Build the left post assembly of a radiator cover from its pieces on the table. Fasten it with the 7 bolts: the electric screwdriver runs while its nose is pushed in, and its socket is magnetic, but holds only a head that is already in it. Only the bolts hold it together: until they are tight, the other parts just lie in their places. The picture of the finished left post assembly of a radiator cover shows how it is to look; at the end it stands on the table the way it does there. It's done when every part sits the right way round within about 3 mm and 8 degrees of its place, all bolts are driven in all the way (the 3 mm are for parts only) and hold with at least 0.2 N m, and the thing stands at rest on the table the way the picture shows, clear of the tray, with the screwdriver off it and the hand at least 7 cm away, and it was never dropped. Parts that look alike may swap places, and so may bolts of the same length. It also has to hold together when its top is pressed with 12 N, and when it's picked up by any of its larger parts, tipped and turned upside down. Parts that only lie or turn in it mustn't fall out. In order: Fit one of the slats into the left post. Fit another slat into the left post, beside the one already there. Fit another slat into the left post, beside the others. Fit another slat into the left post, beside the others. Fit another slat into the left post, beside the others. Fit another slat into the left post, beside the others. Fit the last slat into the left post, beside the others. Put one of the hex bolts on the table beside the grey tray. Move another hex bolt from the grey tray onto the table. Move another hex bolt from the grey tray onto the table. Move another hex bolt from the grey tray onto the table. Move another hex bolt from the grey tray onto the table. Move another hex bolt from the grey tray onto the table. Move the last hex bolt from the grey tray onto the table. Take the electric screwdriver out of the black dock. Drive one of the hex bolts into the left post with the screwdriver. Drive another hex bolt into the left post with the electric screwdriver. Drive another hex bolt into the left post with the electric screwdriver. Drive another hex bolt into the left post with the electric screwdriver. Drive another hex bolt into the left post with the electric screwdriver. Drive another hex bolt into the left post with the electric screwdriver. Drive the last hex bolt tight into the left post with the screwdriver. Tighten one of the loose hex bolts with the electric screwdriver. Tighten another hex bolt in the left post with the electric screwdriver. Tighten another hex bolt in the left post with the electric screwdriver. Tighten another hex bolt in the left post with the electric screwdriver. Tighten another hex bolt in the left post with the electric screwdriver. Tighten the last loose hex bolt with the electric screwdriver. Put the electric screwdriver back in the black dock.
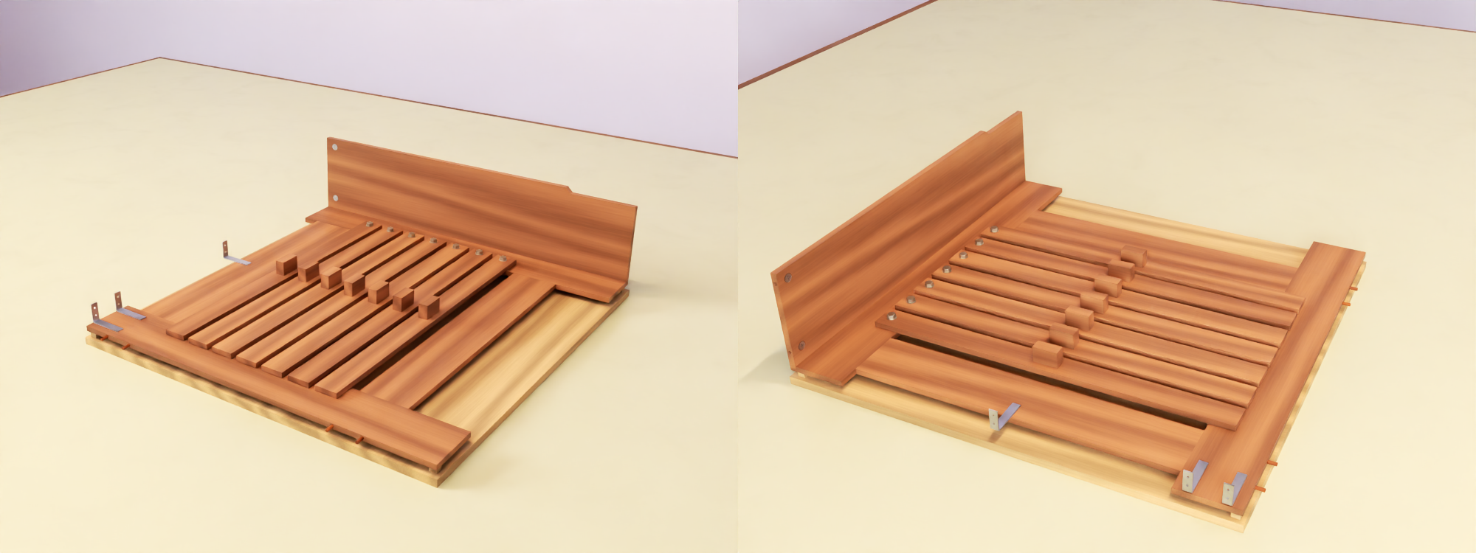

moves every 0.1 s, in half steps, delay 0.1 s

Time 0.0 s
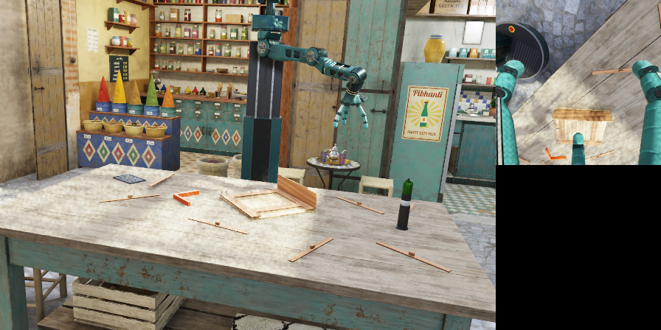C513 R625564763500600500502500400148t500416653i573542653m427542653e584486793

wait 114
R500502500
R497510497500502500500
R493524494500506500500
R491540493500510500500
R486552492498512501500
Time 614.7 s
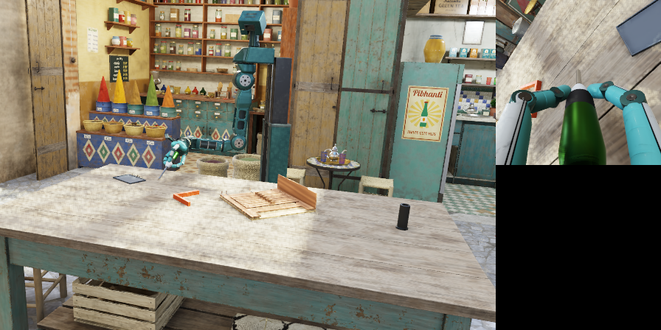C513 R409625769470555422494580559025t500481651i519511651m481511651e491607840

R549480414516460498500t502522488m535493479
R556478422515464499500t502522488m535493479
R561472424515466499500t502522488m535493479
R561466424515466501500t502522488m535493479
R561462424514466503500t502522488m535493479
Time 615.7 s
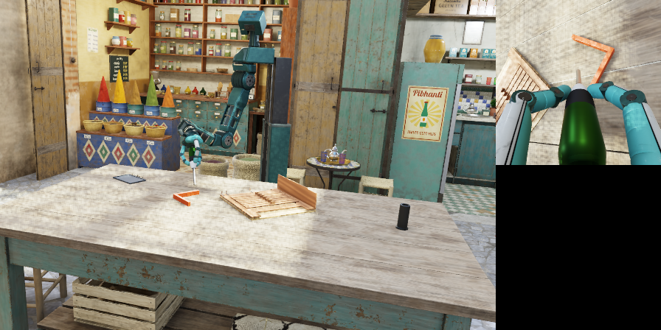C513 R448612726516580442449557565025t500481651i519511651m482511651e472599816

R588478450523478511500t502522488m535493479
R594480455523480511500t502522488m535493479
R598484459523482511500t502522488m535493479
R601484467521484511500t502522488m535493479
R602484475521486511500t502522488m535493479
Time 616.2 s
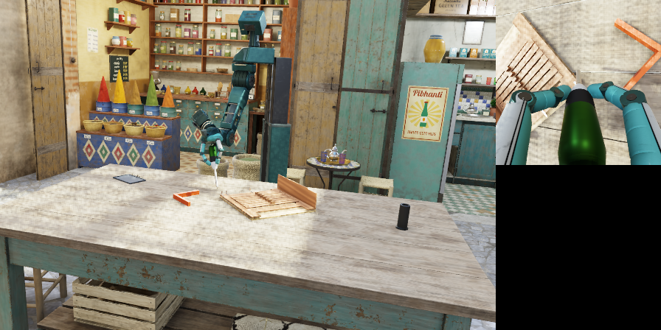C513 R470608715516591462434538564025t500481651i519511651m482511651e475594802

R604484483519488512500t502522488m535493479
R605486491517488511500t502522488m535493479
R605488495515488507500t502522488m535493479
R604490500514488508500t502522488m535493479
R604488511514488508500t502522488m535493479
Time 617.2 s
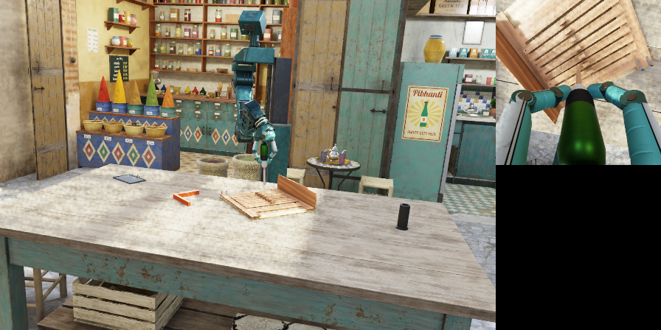C513 R527604718504600492416508554025t500481651i519511651m482511651e501586786

R590502535508490505500t502522488m535493479
R578508533508492504500t502522488m535493479
R557520528506494504500t502522488m535493479
R537530520503496503500t502522488m535493479
R517530511t502522488m535493479
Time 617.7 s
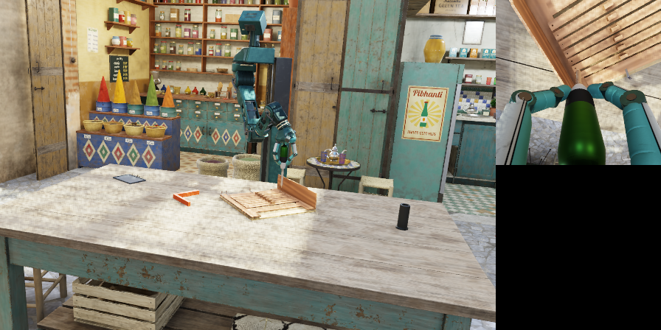C513 R548607727499600499412499548025t500481651i519511651m482511651e514585787

R505522502500498500500t502522488m535493479
Rt502522488m535493479
R498502501t502522488m535493479
Rt502522488m535493479
Rt502522488m535493479
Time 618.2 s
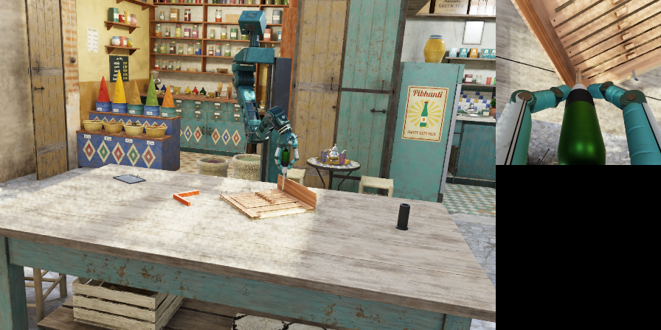C513 R549612727499600500412499547025t500481651i519511651m482511651e514587790

Rt502522488m535493480
Rt502522488m535493480
Rt502522488m535493480
Rt502522488i464480473m535493480
Rt502522488m535493480
Rt502522488m535493480
Rt502522488m535493480
Rt502522488m535493480
Rt502522488m535493480
Rt502522488m535493480
Rt502522488m535493480
Rt502522488m535493480
Rt502522488m535493480
Rt502522488m535493480
Rt502522488m535493480
Rt502522488m535493480
Rt502522488m535493480
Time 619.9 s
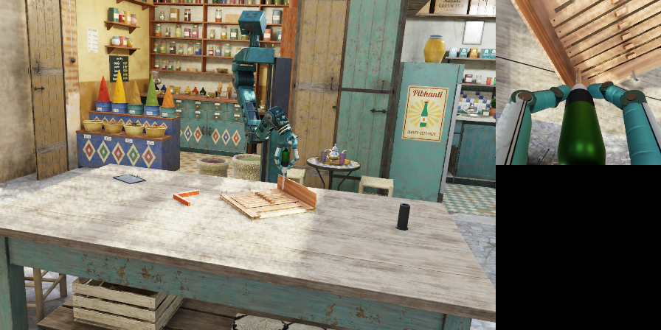C513 R549612727499600500412499547025t500481651i519511651m482511651e514587790

Rt502522488m535493480
Rt502522488m535493480
Rt502522488m535493480
Rt502522488m535493480
Rt502522488m535493480
Rt502522488m535494480
Rt502522488m535494480
Rt502522488m535494480
R502500499t502522488m535494480
R502504499498500501500t502522488m535494480
R502504499t502522488m535494480
R501504502t502522488m535494480
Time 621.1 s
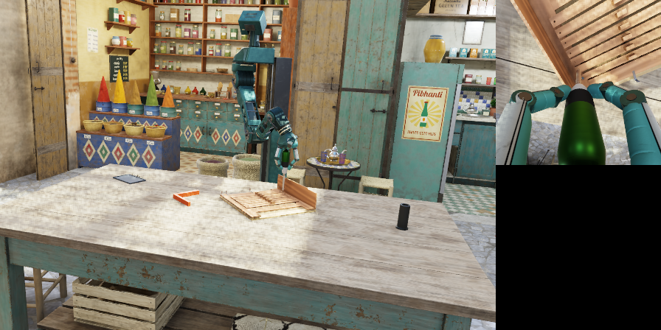C513 R549613727498600499412499547025t500481651i519511651m482511651e514587790

Rt502522488m535494480
Rt502522488m535494480
R498498501t502522488m535494480
R498500501t502522488m535494480
Rt502523488m535494480
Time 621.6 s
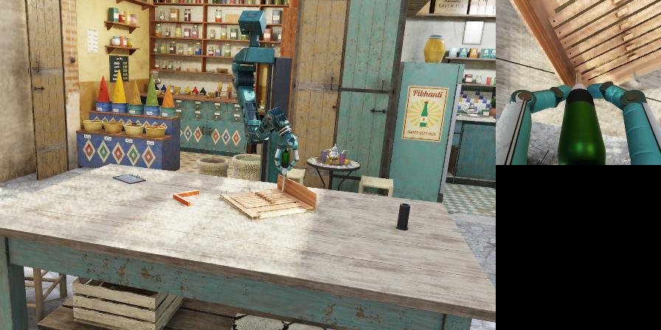C513 R549613727498600499412499547025t500481651i519511651m482511651e514587790

R500500500t502523488m535494480
Rt502522488m535494480
Rt502522488m535494480
Rt502523488m535494480
Rt502523488m535494480
Rt502523488m535494480
Rt502522488m535494480
Rt502523488m535494480
Rt502523488m535494480
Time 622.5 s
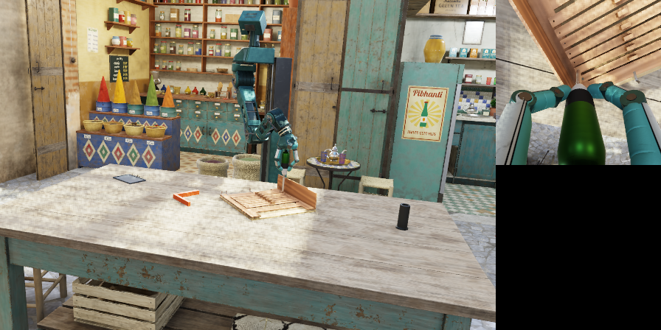C513 R549614727498600499412499547025t500481651i519511651m482511651e514588790

Rt502523488m535494480
Rt502523488m535494480
Rt502523488m535494480
Rt502523488m535494480
Rt502523488m535494480
Rt502523488m535494480
Rt502523488i464480473m535494480
Rt502523488i464480473m535494480
Rt502523488i464480473m535494480
Rt502523488i464480473m535494480
Rt502523488i464480473m535494480
Rt502523487m535494480
Rt502523487m535494480
R500494500t502523487m535494480
R501492502500502500500t502523487m535494480
R501494502500504500500t502523488i464480473m535494480
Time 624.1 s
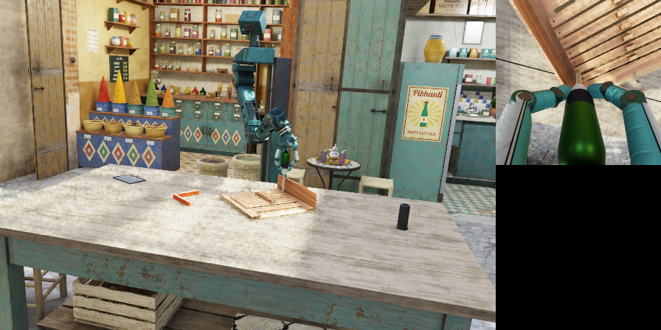C513 R549613727498600499412499548025t500481651i519511651m482511651e514587790

R499498503500504500500t502523488i464480473m535494480
Rt502523487m535494480
R500500500t502523487m535494480
Rt502523487m535494480
R500500500t502523487m535494480
